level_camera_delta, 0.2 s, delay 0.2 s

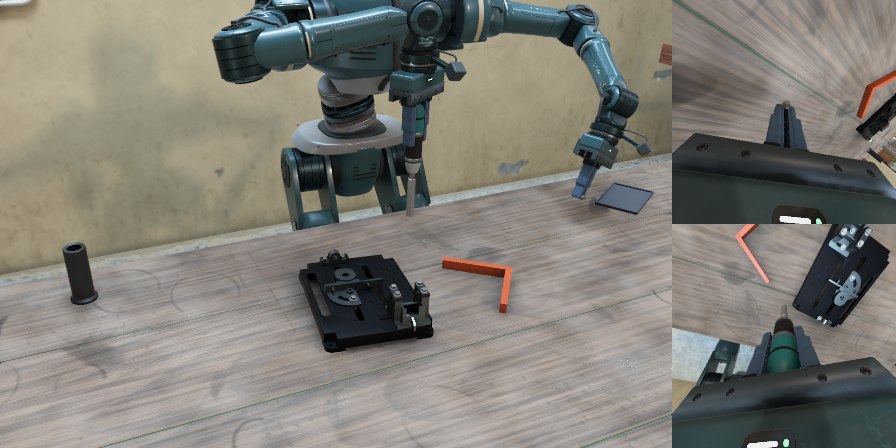R 141 388 1107, 0 100 -1, -61 -1 -79, 30. L 533 584 1293, -35 89 -28, -64 -45 -62, 4. Base. Camera 655, 0 45 89, 100 0 0

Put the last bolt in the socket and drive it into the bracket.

R582474521500500499470 L419488455456545504497 B500500500
